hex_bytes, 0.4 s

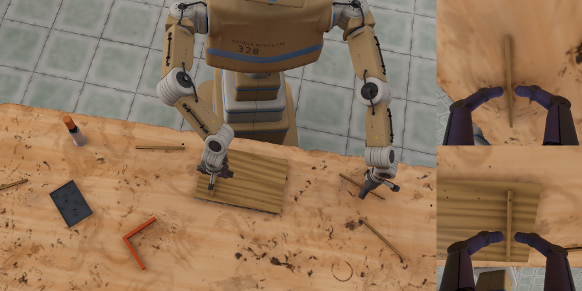R 25 1677 550, 2 100 5, -98 1 20, 17, tips 0 -17 130, 0 16 131. L 572 1730 524, 0 100 1, -51 0 -86, 18, tips 0 18 130, 0 -17 131. Base. Camera 1742, 2 93 37, 100 -2 0

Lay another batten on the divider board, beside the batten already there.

7FB7FF7FD800800800DDD8008008008008008007FA7FE855800800800DAF800800800800800800800800800
